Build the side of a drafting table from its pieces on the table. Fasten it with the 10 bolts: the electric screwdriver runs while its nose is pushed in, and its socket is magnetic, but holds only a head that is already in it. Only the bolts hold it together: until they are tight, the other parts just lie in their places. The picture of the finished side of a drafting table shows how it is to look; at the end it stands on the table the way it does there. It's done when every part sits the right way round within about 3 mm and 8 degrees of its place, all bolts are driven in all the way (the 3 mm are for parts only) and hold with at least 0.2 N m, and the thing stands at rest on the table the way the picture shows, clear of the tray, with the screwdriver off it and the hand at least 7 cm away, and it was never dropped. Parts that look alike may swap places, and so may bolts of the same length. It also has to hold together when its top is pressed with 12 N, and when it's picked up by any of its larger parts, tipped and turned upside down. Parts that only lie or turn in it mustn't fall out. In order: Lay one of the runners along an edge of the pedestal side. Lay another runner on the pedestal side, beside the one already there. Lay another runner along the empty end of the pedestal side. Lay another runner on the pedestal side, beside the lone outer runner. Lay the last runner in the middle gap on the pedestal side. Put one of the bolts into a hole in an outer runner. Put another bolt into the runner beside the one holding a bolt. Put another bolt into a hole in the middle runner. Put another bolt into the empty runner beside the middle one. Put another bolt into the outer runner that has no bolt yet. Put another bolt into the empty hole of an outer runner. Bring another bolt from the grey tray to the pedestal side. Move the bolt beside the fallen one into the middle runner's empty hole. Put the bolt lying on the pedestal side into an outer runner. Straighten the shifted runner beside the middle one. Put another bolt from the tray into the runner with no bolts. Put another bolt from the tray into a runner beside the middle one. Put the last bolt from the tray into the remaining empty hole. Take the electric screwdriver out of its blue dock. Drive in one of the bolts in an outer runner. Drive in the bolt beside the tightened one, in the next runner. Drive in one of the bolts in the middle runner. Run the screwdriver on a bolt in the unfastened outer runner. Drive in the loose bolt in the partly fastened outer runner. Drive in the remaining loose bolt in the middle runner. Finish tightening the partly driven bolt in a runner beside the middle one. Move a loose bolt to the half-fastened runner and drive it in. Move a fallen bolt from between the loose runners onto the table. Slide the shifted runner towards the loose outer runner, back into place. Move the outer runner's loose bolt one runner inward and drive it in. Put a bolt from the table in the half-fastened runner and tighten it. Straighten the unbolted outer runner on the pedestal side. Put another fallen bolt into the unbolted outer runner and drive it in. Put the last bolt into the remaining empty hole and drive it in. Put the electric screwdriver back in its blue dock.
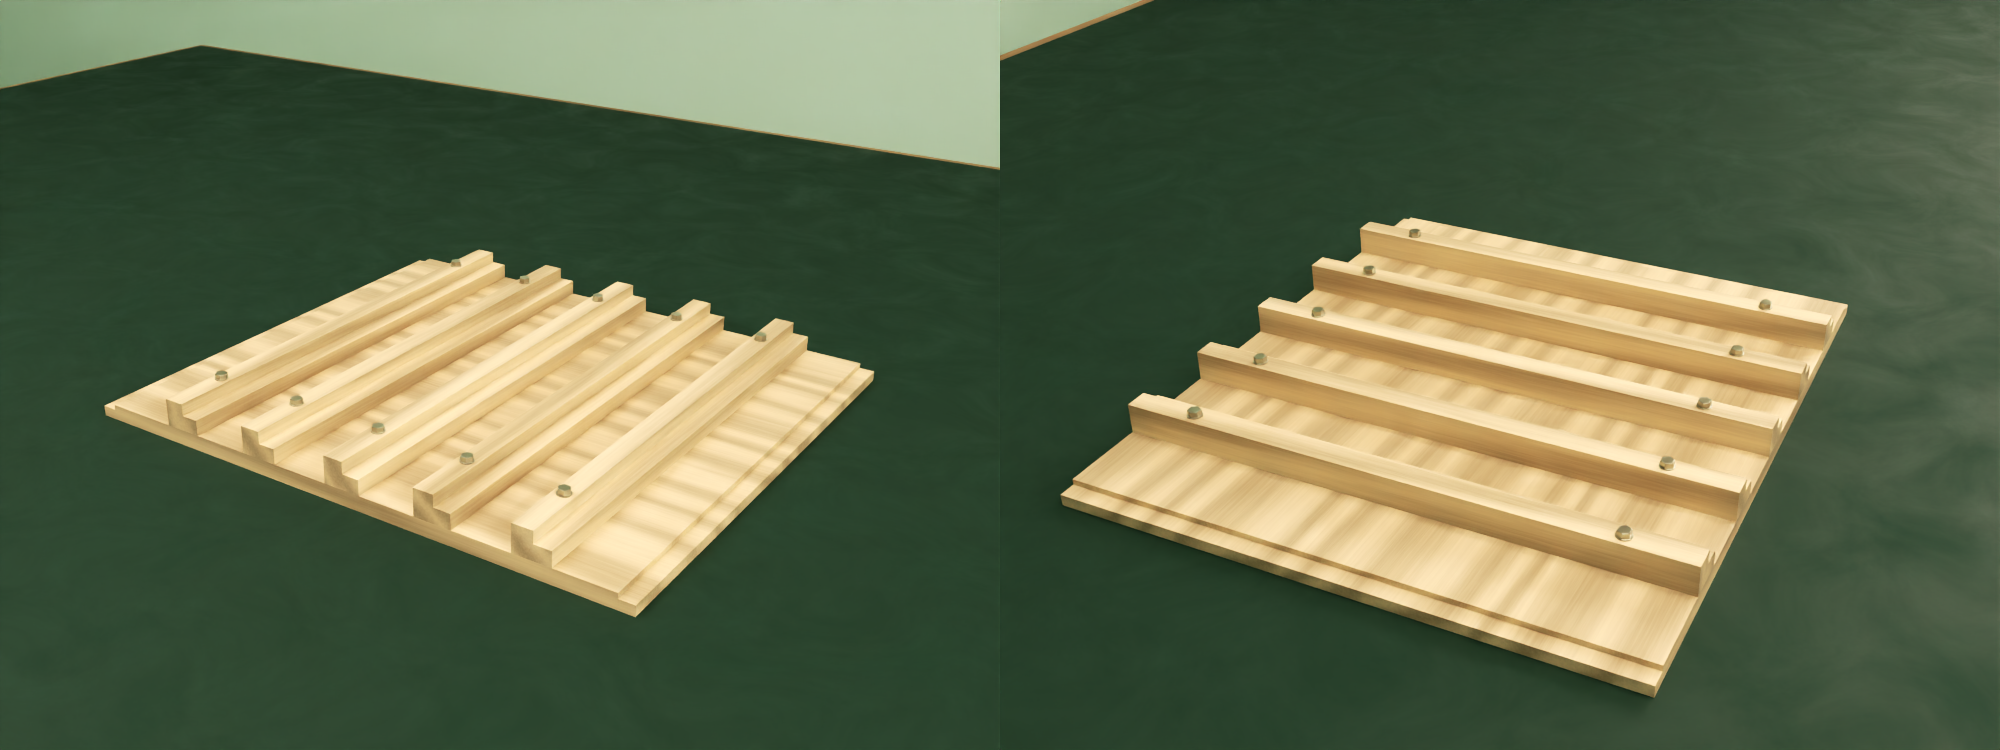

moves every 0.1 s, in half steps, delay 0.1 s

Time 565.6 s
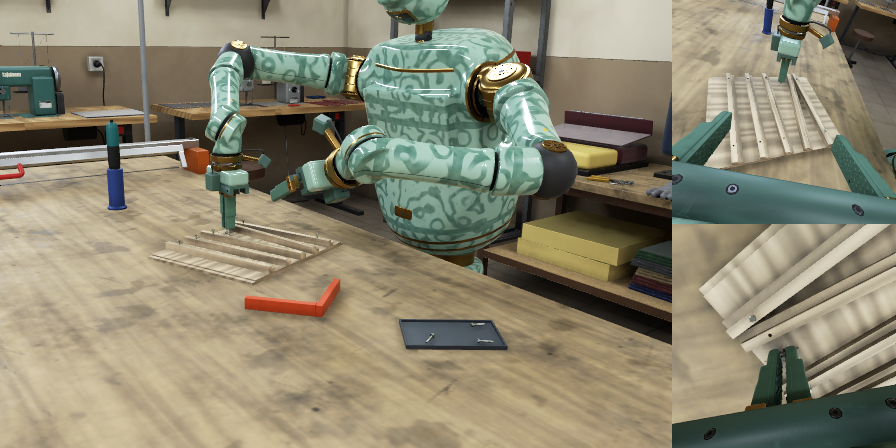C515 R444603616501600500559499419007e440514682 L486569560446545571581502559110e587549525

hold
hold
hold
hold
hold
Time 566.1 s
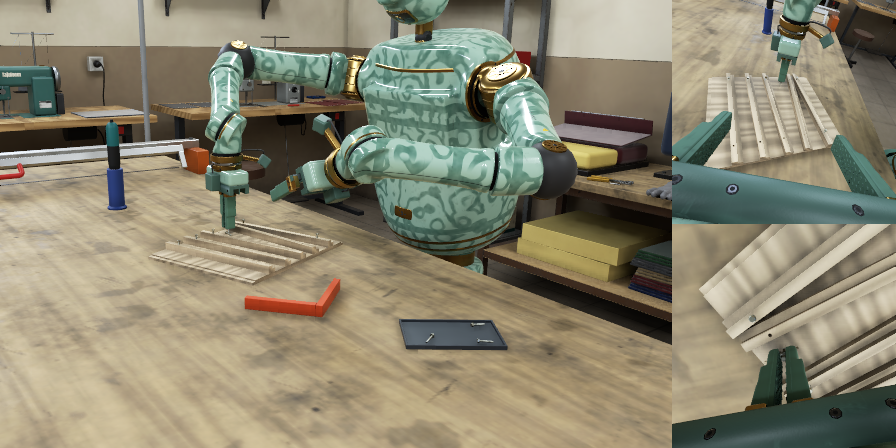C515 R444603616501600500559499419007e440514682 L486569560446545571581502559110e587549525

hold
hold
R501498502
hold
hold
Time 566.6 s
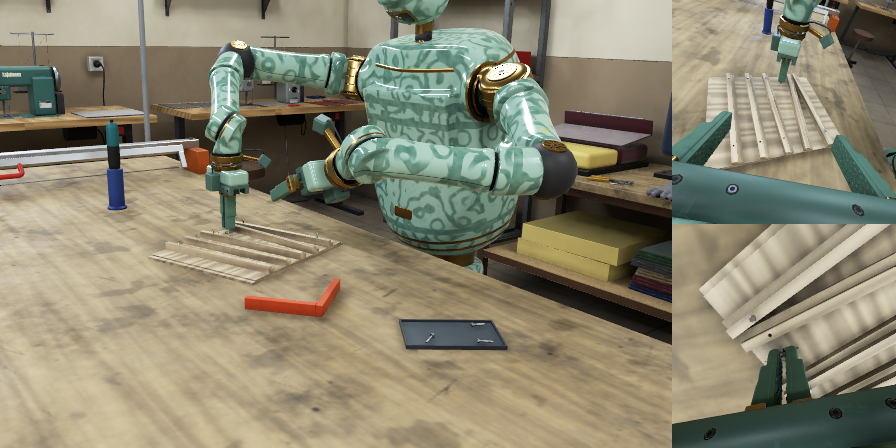C515 R444603616501600500559499419007e440515682 L486569560446545571581502559110e587549525

R501498502500498500515
R501498502500498500508
R501498502500500500495
R500500500500500500494
hold
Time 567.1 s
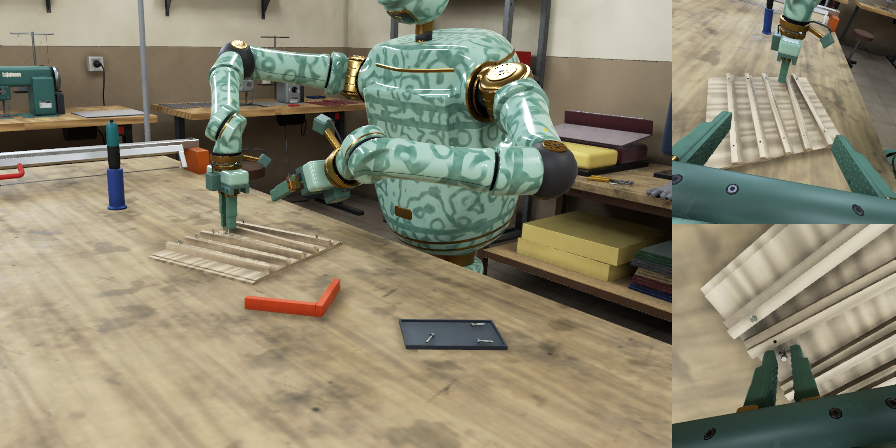C515 R444603616501600500559499419017e440514682 L486569560446545571581502559110e587549525

hold
hold
hold
hold
hold
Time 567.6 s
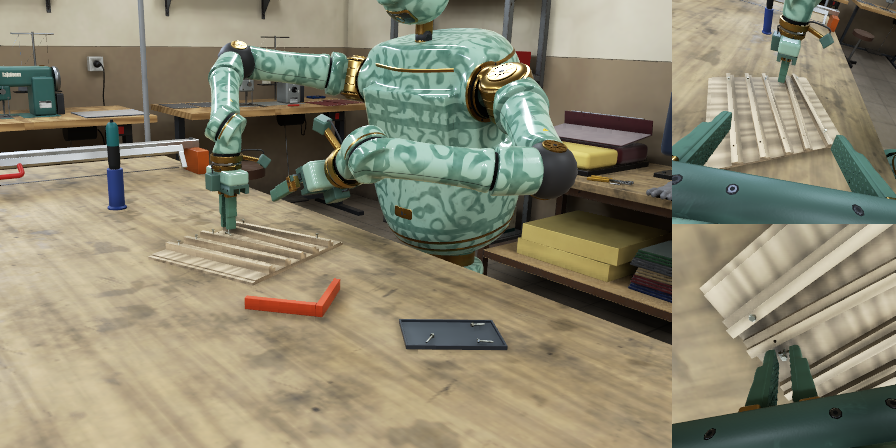C515 R444603616501600500559499419014e440515682 L486569560446545571581502559110e587549525

hold
hold
hold
hold
hold
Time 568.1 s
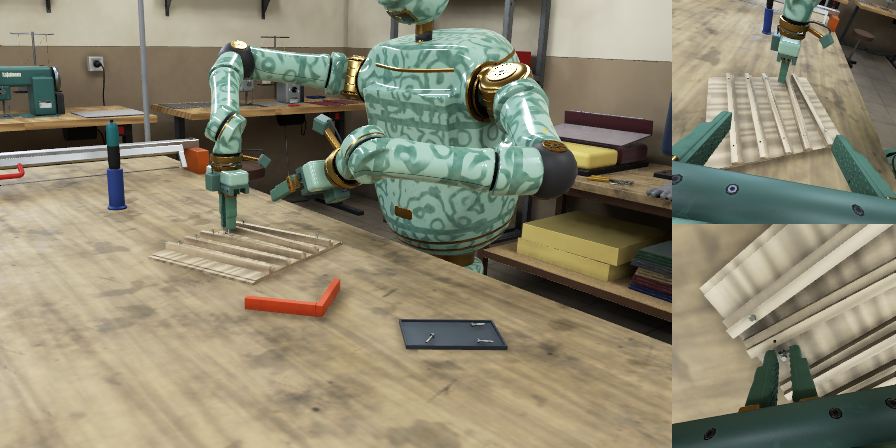C515 R444603616501600500559499419014e440515682 L486569560446545571581502559110e587549525

hold
hold
hold
hold
hold
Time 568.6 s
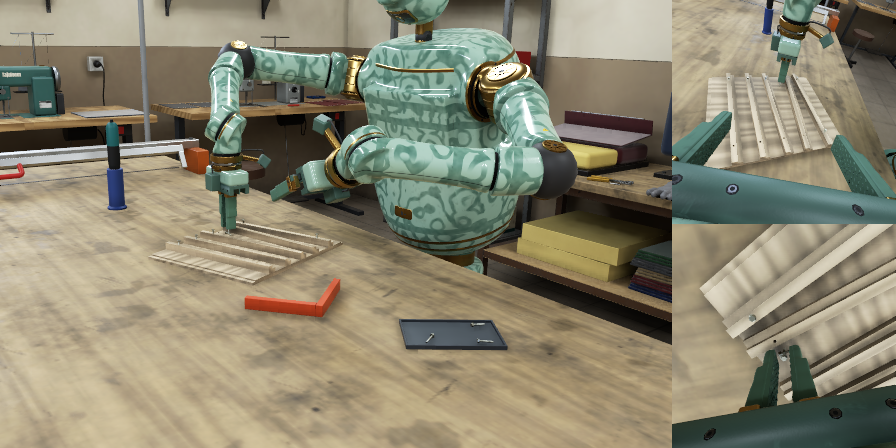C515 R444603616501600500559499419014e440515682 L486569560446545571581502559110e587549525

hold
R501498502500502500500
R501498502500510500500
R500498500500524500500
R500498500500542500500
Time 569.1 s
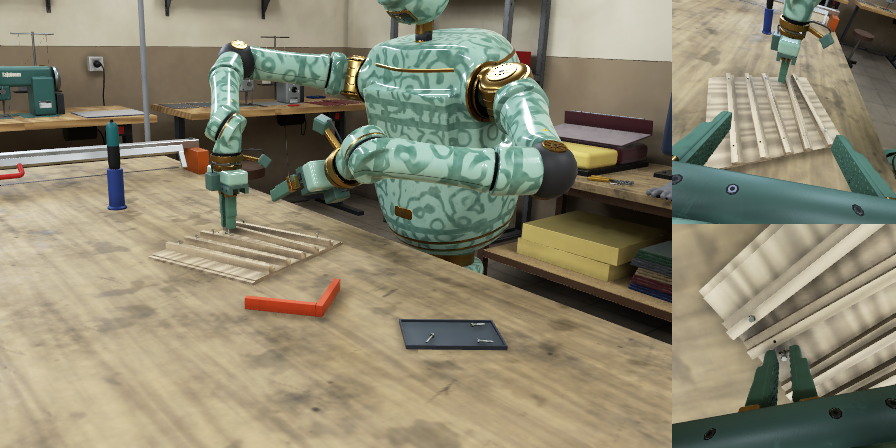C515 R444603616501600500555499416014e440515682 L486569560446545571581502559110e587549525

R501498502500560500500
R501500502501580502500
R501500502501594502500
R502500499498600501500
R501500502498602501500
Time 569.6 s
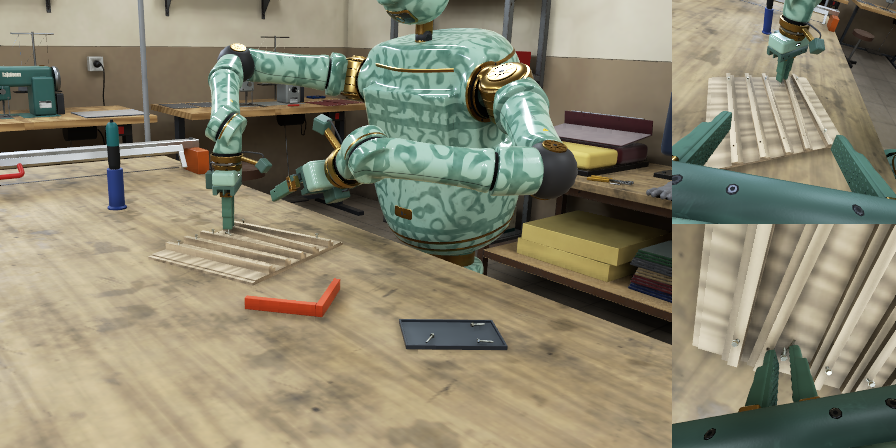C515 R443603616500600500491500400014e440516682 L486569560446545571581502559110e587549525

R501498502500602500500e499504503
R500498500500602500500
R500498500500602500500
R501500502500602500500
R501500502500600500500
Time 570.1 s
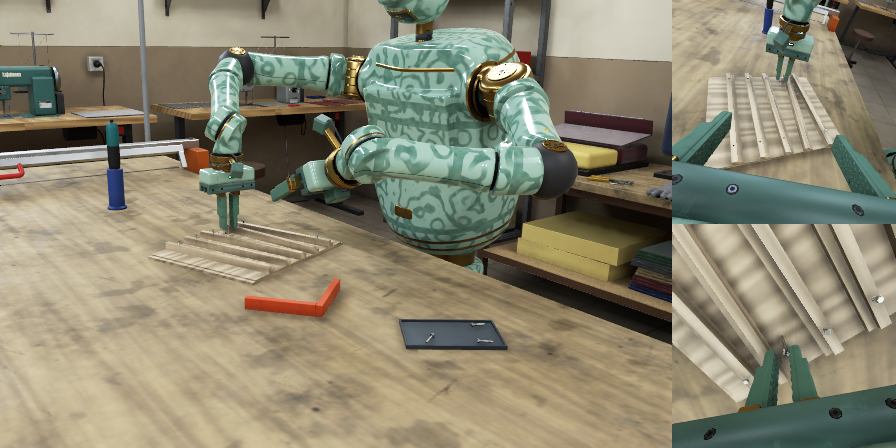C515 R442603616500600500414500448014e440519683 L486569560446545571581502559110e587549525

R501500502500602500500
R502498499498602501500
R500498500501602502500
R501498502500602500500
R501500502500602500500
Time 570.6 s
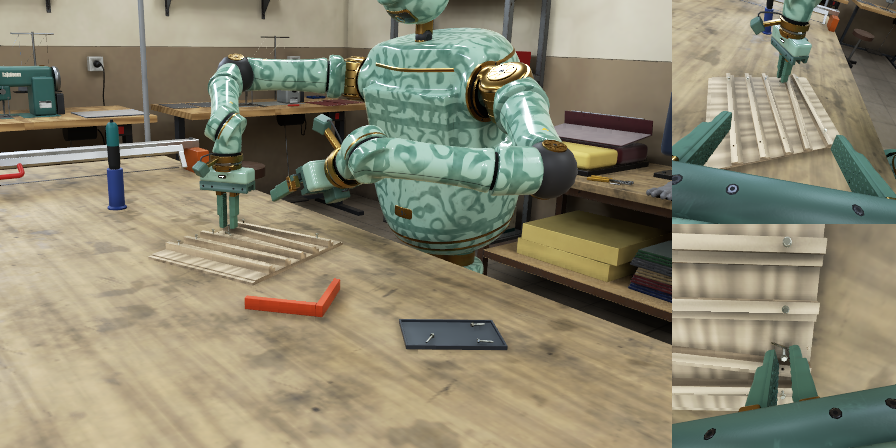C515 R442603617499600501408499538014e439522685 L486569560446545571581502559110e587549525

R501500502500602500500
R502500499500602500500
R502498499500602500500
R501498502501600502500
R500498500501602502500
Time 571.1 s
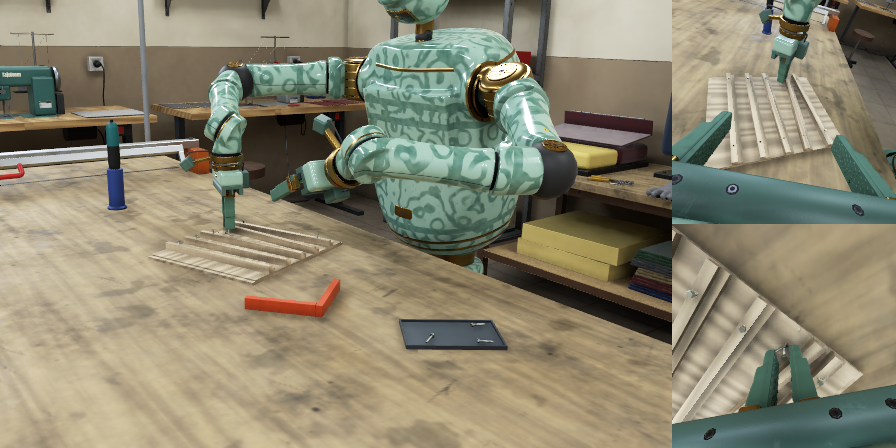C515 R443603618500600501476499597014e439527687 L486569560446545571581502559110e587549525

R501500502500602500500e498512504
R501500502500602500500
R501498502500602500500
R500498500500602500500
R501500502500600500500
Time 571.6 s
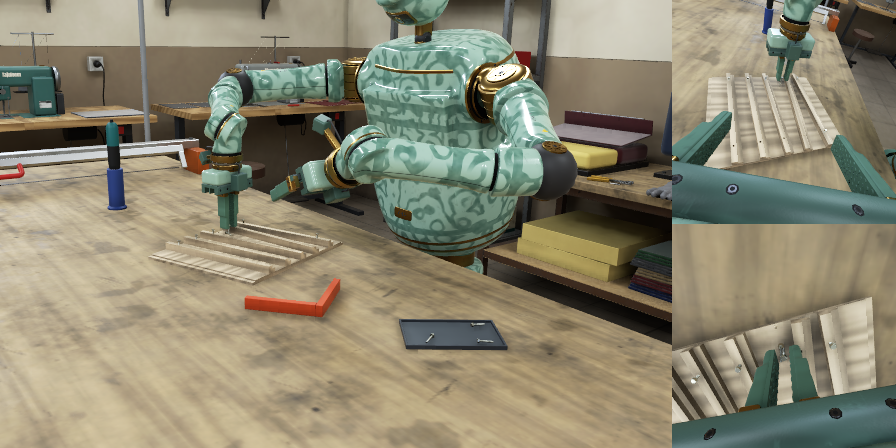C515 R444603618501600501564499577014e439531688 L486569560446545571581502559110e587549525

R500500500500592500500
R500500500500578500500
R502500499500560500500
R502498499500540500500
R501498502500522500500
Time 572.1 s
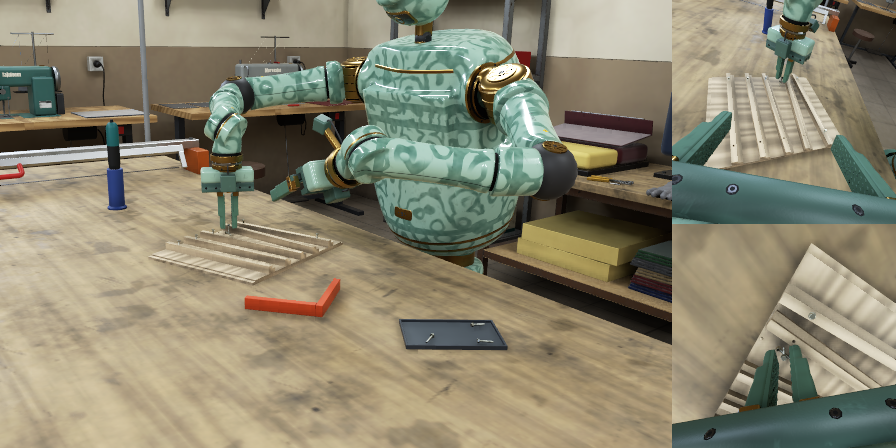C515 R444603617501600500599499517014e439536689 L486569560446545571581502559110e587549525

hold
hold
hold
hold
hold
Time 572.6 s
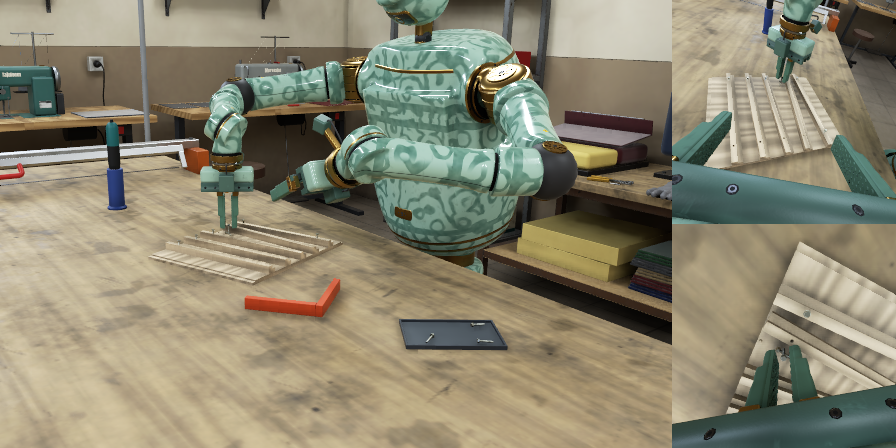C515 R444603617501600500599499511014e439536689 L486569560446545571581502559110e587549525

hold
hold
hold
hold
hold
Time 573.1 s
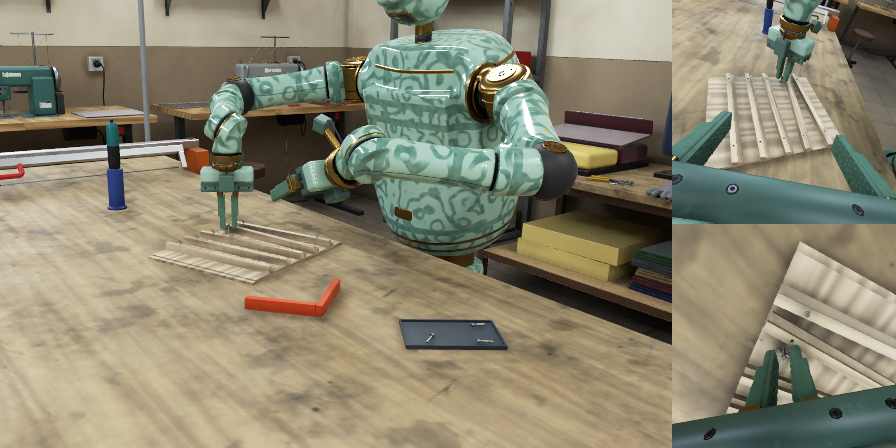C515 R444603617501600500599499511014e439536689 L486569560446545571581502559110e587549525

hold
hold
hold
hold
hold
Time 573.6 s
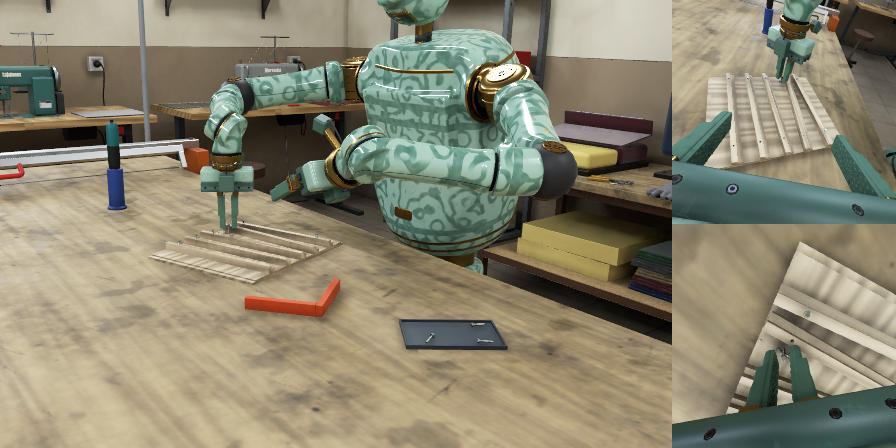C515 R444603617501600500599499511014e439536689 L486569560446545571581502559110e587549525

hold
hold
hold
hold
hold
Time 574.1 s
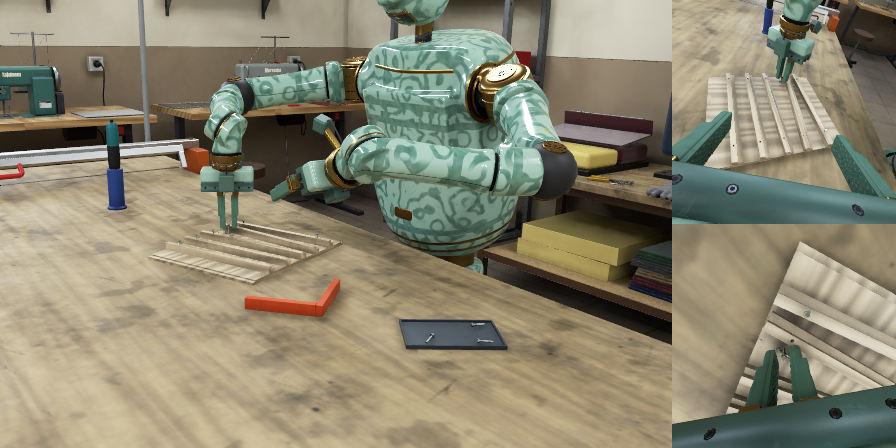C515 R444603617501600500599499511014e439536689 L486569560446545571581502559110e587549525

hold
hold
hold
hold
hold
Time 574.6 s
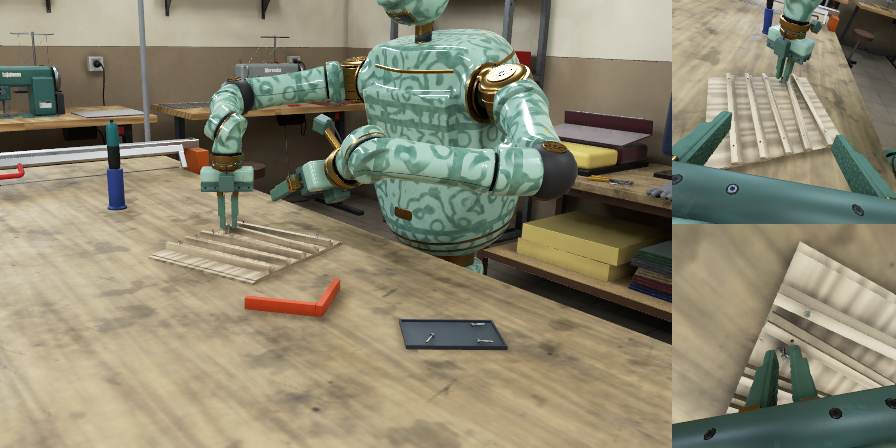C515 R444603617501600500599499511014e439536689 L486569560446545571581502559110e587549525

hold
hold
hold
hold
hold
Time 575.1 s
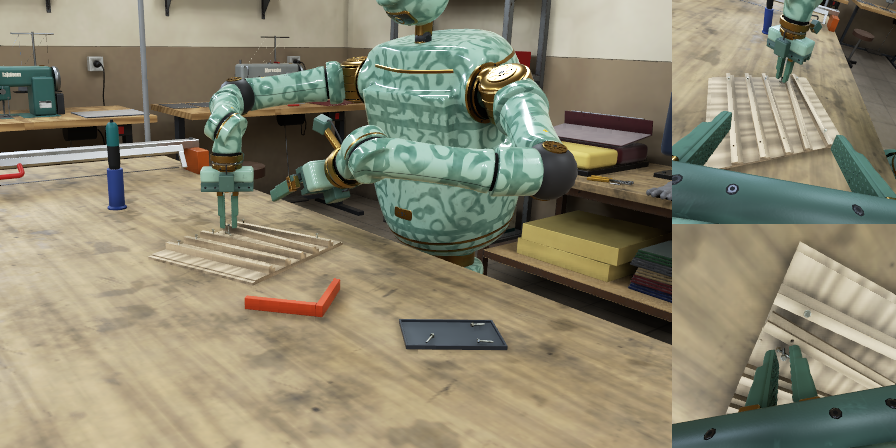C515 R444603617501600500599499511014e439536689 L486569560446545571581502559110e587549525

hold
hold
hold
hold
hold
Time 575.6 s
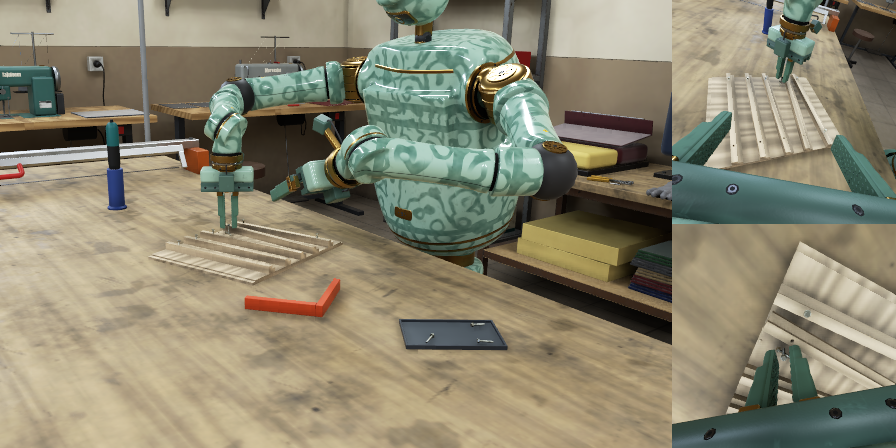C515 R444603617501600500599499511014e439536689 L486569560446545571581502559110e587549525

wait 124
R502496499
hold
R500498500500500500496
hold
R501500502500500500497
hold
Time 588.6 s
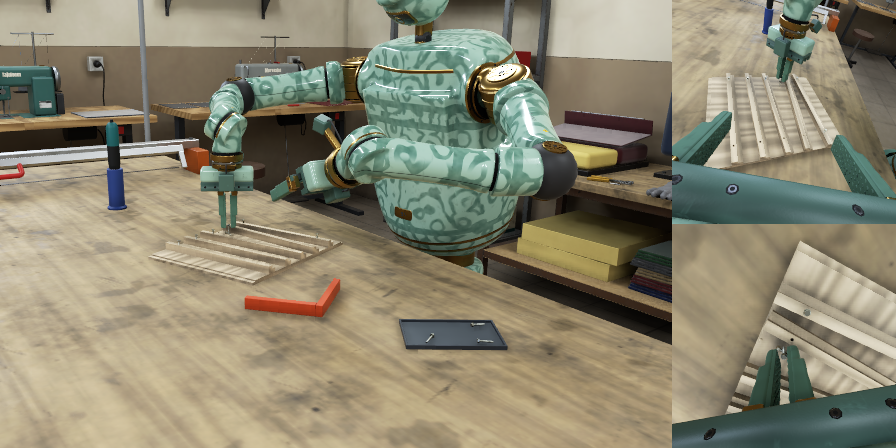C515 R444602617501600500599499511010e439536689 L486569560446545571581502559110e587549525

R501498502500500500497
hold
hold
hold
hold
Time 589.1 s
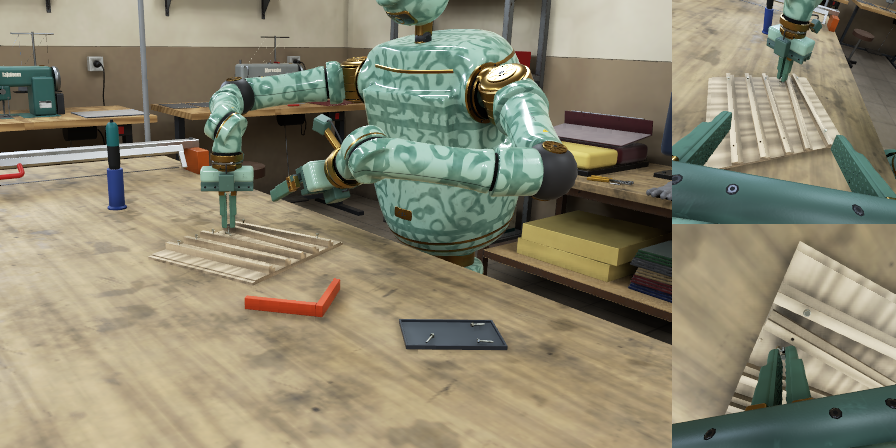C515 R444602617501600500599499511006e439536689 L486569560446545571581502559110e587549525

hold
hold
hold
hold
R501498502500496500500
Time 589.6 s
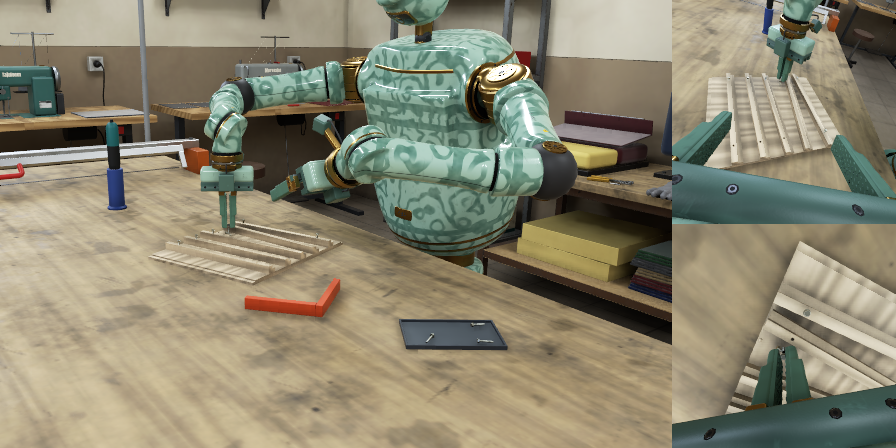C515 R444602617501600500599499511006e439536689 L486569560446545571581502559110e587549525

R501498502500488500500
R501498502500474500500
R501500502500458500500
R501500502500444500500
R501500502500432500500
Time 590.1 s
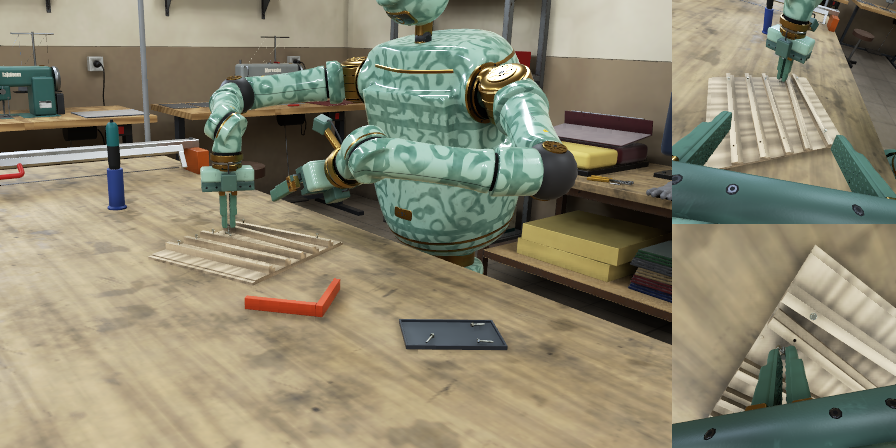C515 R444602617501600500596499529006e439535689 L486569560446545571581502559110e587549525

R501500502501424502500
R501500502501420502500
R501500502500420500500
R501500502500422500500
R501500502500422500500e501478494
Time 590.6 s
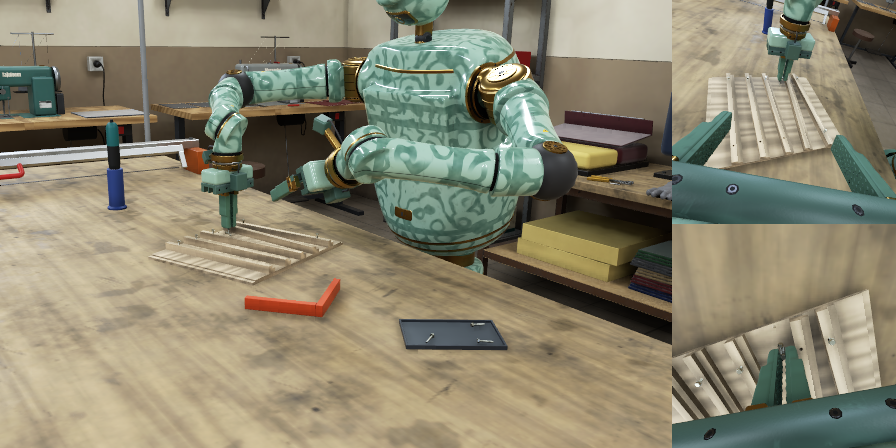C515 R444602618501600501556499583006e439532688 L487569560446545571581502559110e587549525

R500500500500420500500
R500500500500420500500
R500500500500420500500
R501500502500422500500
R501500502500422500500
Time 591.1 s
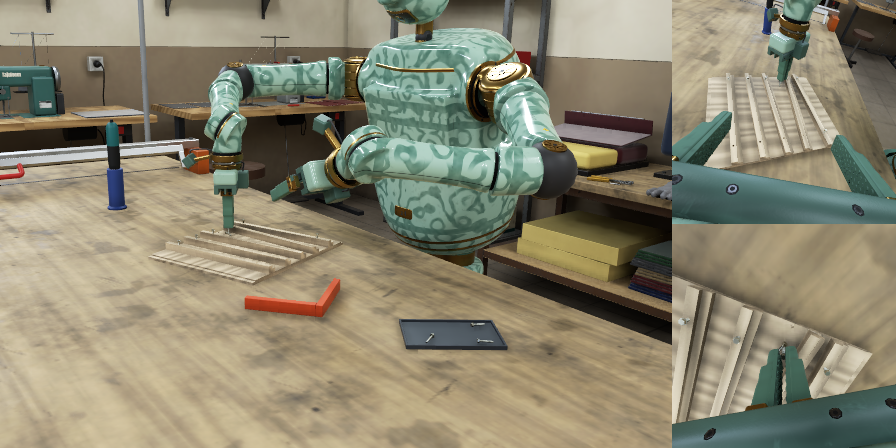C515 R443602618500600501487499599006e439527687 L486569560446545571581502559110e587549525

R500500500500422500500
R500500500500420500500
R500500500498420501500
R500500500498420501500
R500500500500422500500
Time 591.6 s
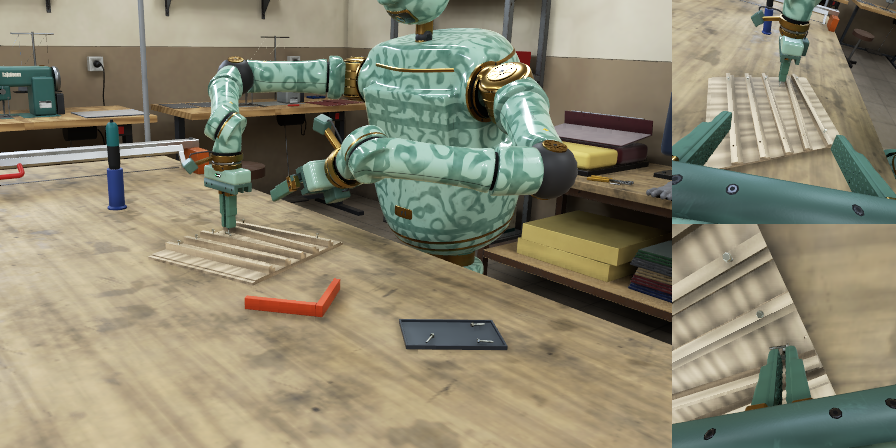C515 R443602618500600501424499565006e439524686 L487569560446545571581502559110e587549525

R500500500500422500500
R500500500500420500500
R500500500500420500500
R500500500500420500500
R500500500500422500500
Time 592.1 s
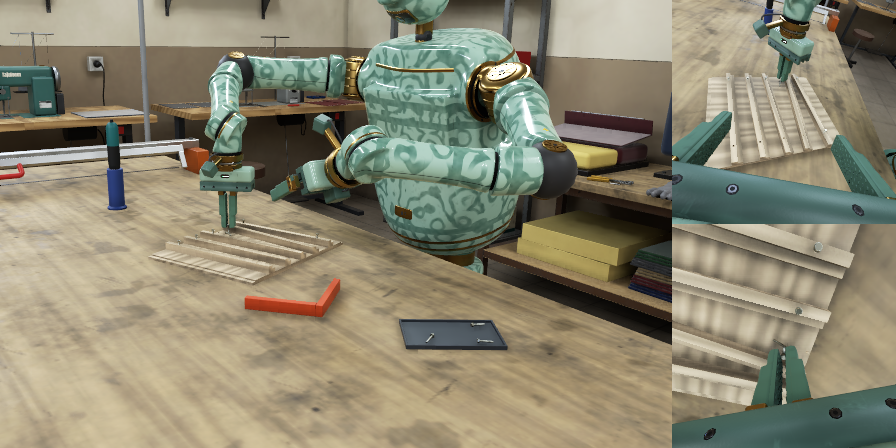C515 R442602617499600501400499498006e439521684 L487569560446545571581502559110e587549525

R500500500500422500500
R500500500500420500500
R500500500500420500500
R502498499500422500500
R502498499500422500500
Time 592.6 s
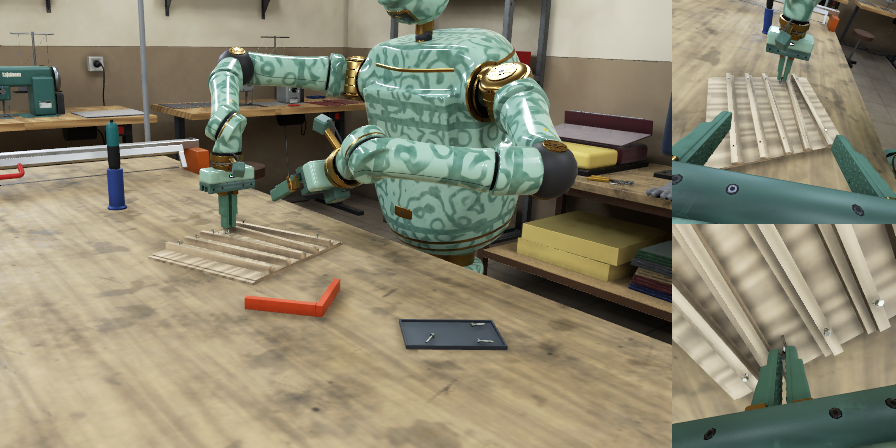C515 R442602616499600500426500432006e440518683 L487569560446545571581502559110e587549525

R500500500500420500500
R500500500499420498500
R501500502499422498500
R503500501500422500500
R503500501500420500500
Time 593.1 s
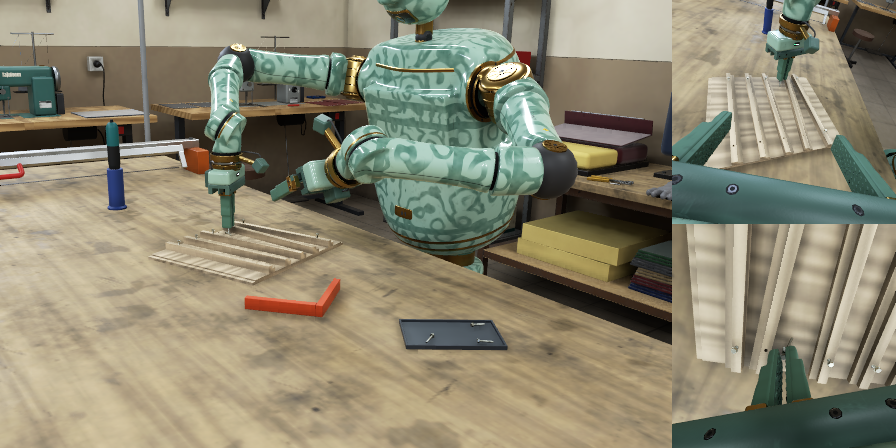C515 R443602616500600499490499401006e440516683 L486569560446545571581502559110e587549525

R503500501500426500500
R501500502500434500500
R501500502500448500500
R501500502500462500500
R501500502500476500500
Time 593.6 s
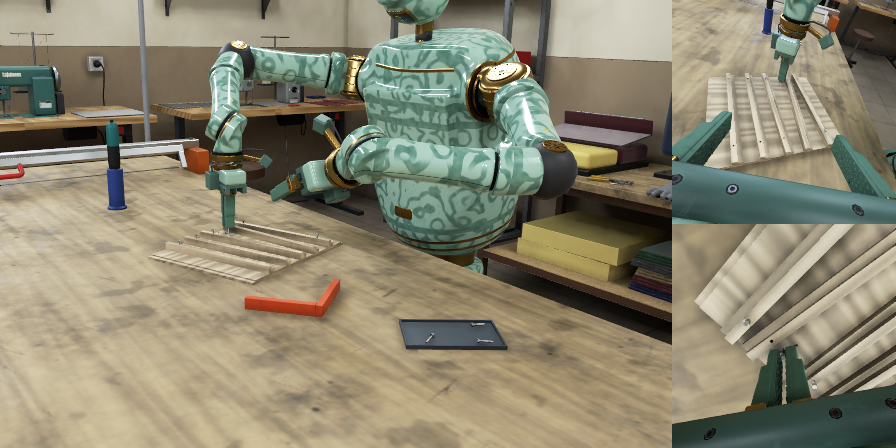C515 R443602616500600499550499413006e440514682 L487569560446545571581502559110e587549525

hold
hold
hold
hold
hold
R501498502
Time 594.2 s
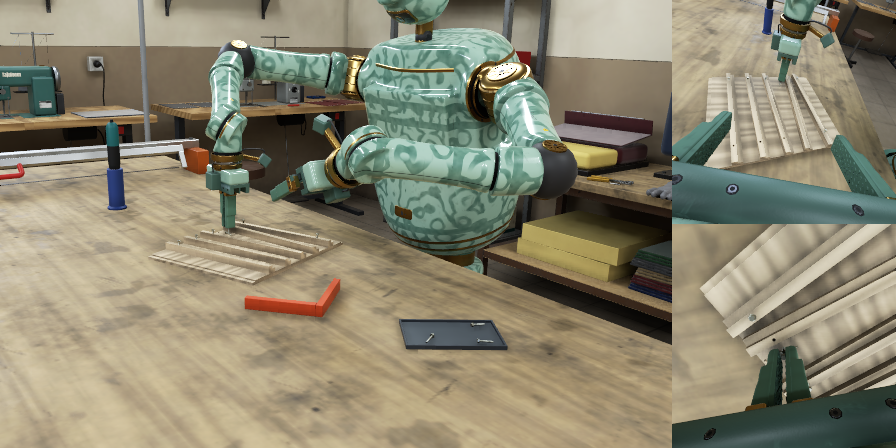C515 R444602616500600499559499419006e440514682 L486569560446545571581502559110e587549525

hold
hold
R501496502
hold
hold
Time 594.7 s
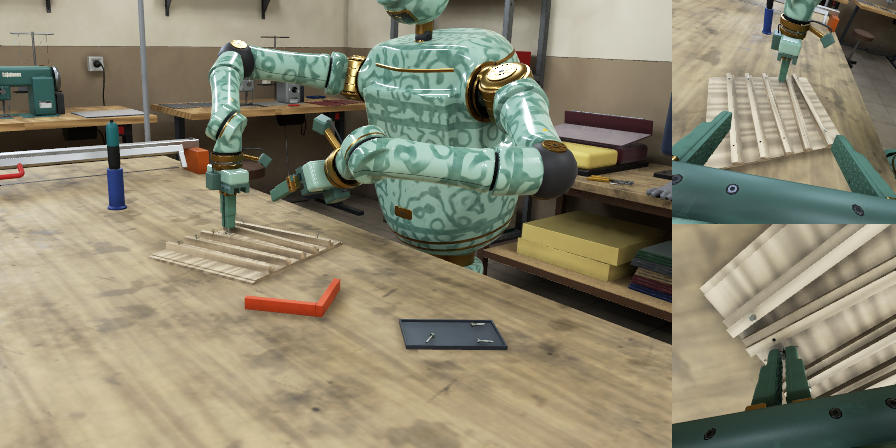C515 R444602616500600499559499419006e440514682 L486569560446545571581502559110e587549525

hold
hold
hold
hold
hold
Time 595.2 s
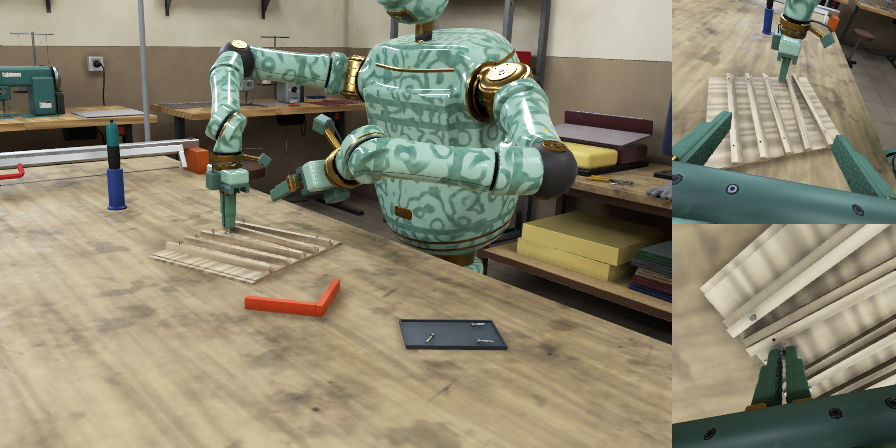C515 R444602616500600499559499419006e440514682 L486569560446545571581502559110e587549525

hold
hold
hold
hold
hold
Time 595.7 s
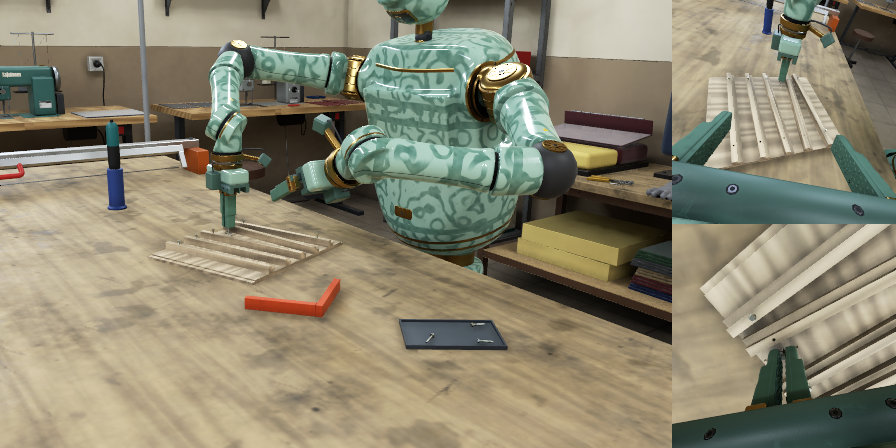C515 R444602616500600499559499419006e440514682 L486569560446545571581502559110e587549525

hold
hold
hold
hold
hold
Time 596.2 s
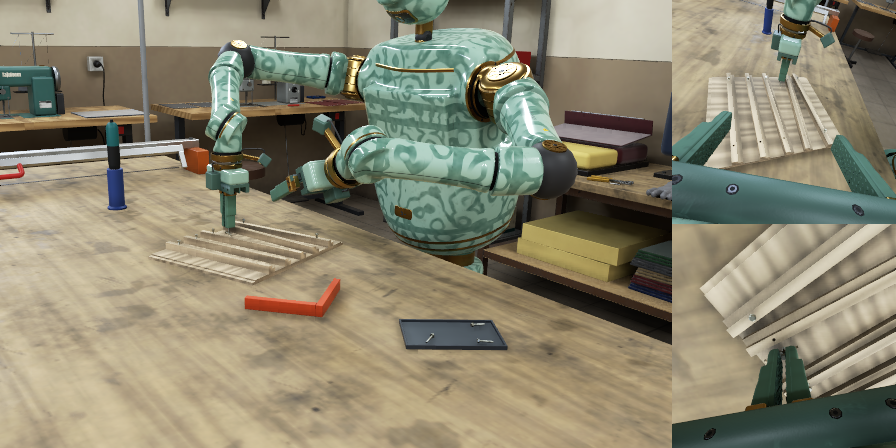C515 R444602616500600499559499419006e440514682 L486569560446545571581502559110e587549525

hold
hold
hold
hold
hold
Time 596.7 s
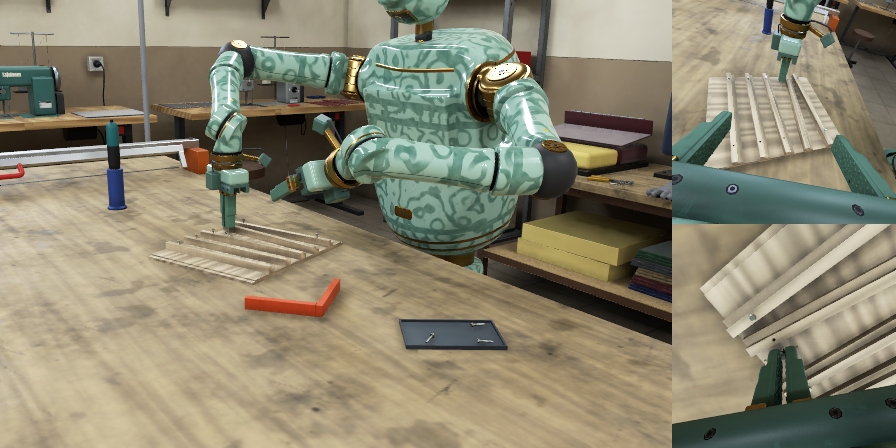C515 R444602616500600499559499419006e440514682 L486569560446545571581502559110e587549525

hold
hold
hold
hold
hold
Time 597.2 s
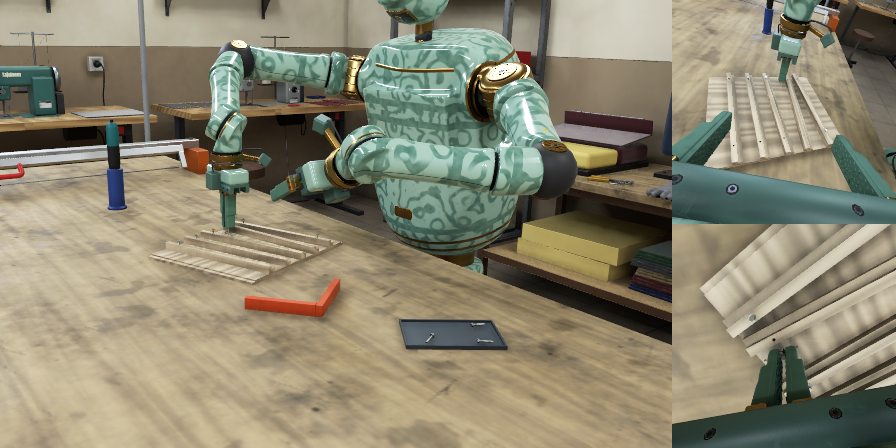C515 R444602616500600499559499419006e440514682 L486569560446545571581502559110e587549525

hold
hold
hold
hold
hold
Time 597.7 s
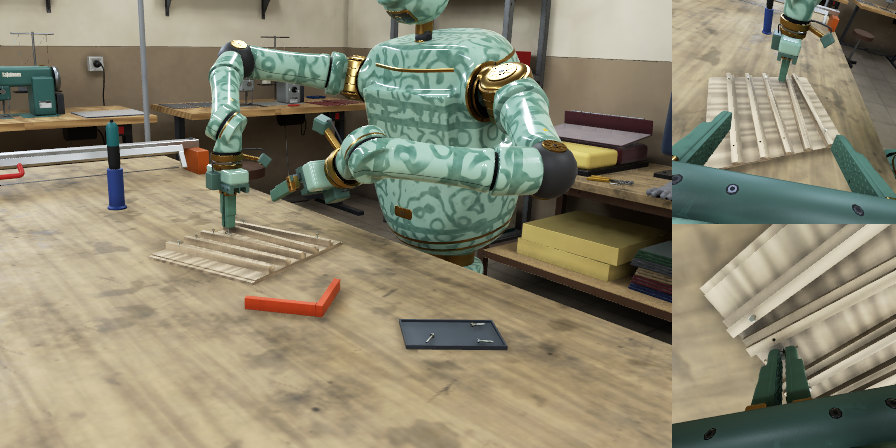C515 R444602616500600499559499419006e440514682 L486569560446545571581502559110e587549525

hold
hold
hold
hold
hold
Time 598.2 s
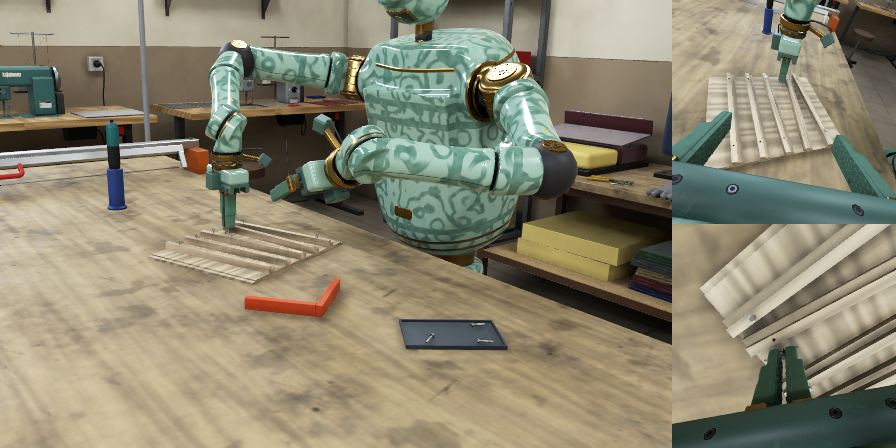C515 R444602616500600499559499419006e440514682 L486569560446545571581502559110e587549525

hold
hold
hold
hold
hold
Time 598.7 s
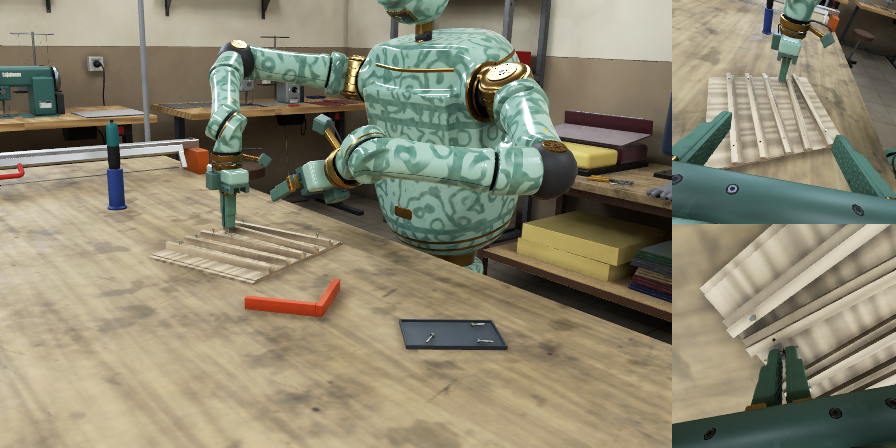C515 R444602616500600499559499419006e440514682 L486569560446545571581502559110e587549525

hold
hold
hold
hold
hold
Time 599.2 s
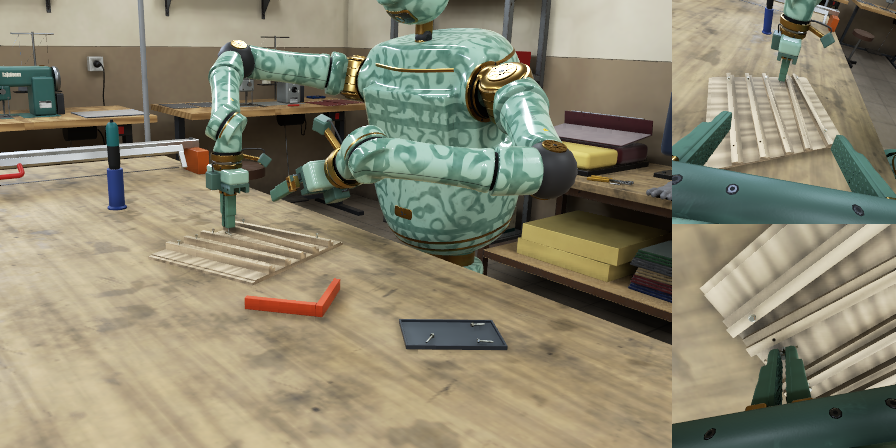C515 R444602616500600499559499419006e440514682 L486569560446545571581502559110e587549525

hold
R501498502
hold
R501498502500500500508
hold
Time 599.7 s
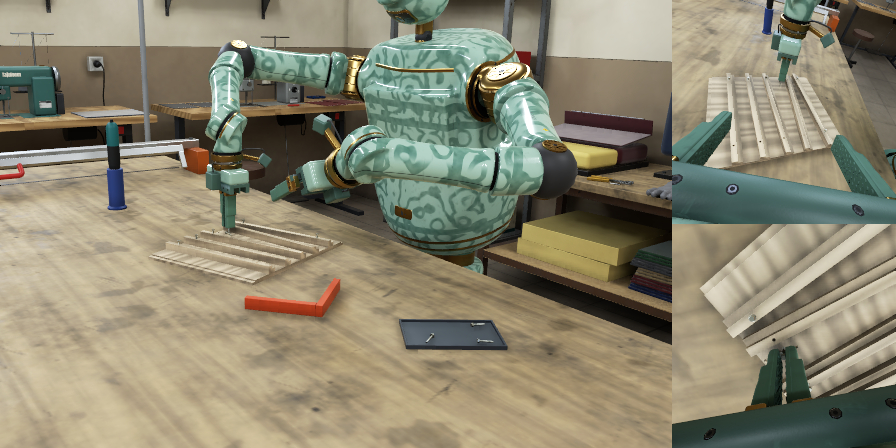C515 R444602616500600499559499419006e440514682 L486569560446545571581502559110e587549525

hold
hold
hold
hold
hold
